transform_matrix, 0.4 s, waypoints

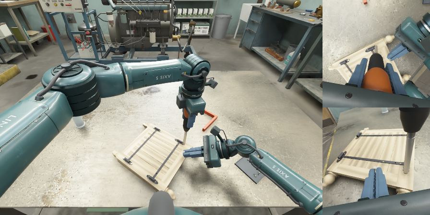R 435 -99 59, 15 88 -45, 99 -17 0, 2. L 496 -98 184, 0 -1 -100, -97 -26 0, 37. Base. Head 0 41. Camera 113 0 578, 75 0 -66, 0 -100 0
right matrix: 0.079 0.985 0.153 0.435 0.443 -0.172 0.880 -0.099 0.893 -0.001 -0.450 0.059; gripper: 0.002
left matrix: 0.256 -0.967 0.005 0.496 -0.967 -0.256 -0.012 -0.098 0.012 -0.002 -1.000 0.184; gripper: 0.037
base: 0.000 0.000 0.000
head: 0.000 0.716

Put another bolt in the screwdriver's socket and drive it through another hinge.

right matrix: 0.081 0.984 0.156 0.437 0.444 -0.176 0.878 -0.085 0.892 -0.002 -0.452 0.043; gripper: 0.000
left matrix: 0.256 -0.967 0.004 0.496 -0.967 -0.256 -0.005 -0.098 0.006 -0.003 -1.000 0.179; gripper: 0.027
base: 0.000 -0.001 0.001
